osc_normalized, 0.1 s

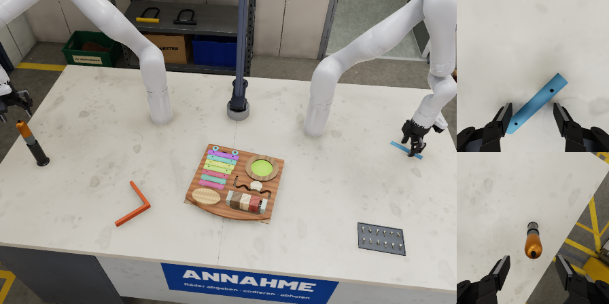R 360 -736 248, 0 0 -100, 45 -90 0, 70. L 143 696 24, 0 0 -100, 99 15 0, 65. Camera 1191 87 1103, -65 -7 -75, -11 99 0

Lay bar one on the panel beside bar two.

[0.000, 0.000, 0.000, 0.000, 0.000, 0.000, -0.65, 0.001, 0.001, -0.010, -0.001, 0.001, 0.020, -0.51]
